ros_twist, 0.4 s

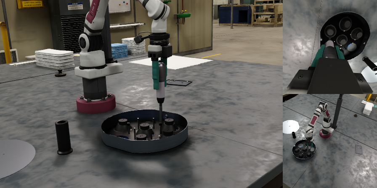R 393 13 164, -1 -1 -100, 21 -98 1, 35. Camera 1169 -741 435, -73 63 -27, 66 75 -5

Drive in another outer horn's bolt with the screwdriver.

twist: {linear: {x: 0.000, y: 0.000, z: -0.004}, angular: {x: 0.00, y: 0.00, z: 0.00}}
gripper: {position: 0.000}
